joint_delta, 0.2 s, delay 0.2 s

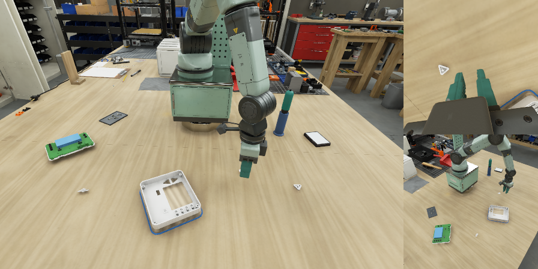R joints -14 50 13 111 -28 22 -31, 409 153 75, 0 0 -100, 98 -19 0, 22. Camera 887 24 534, -82 -2 -57, -4 100 2

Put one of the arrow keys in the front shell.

R424505474591376408419500
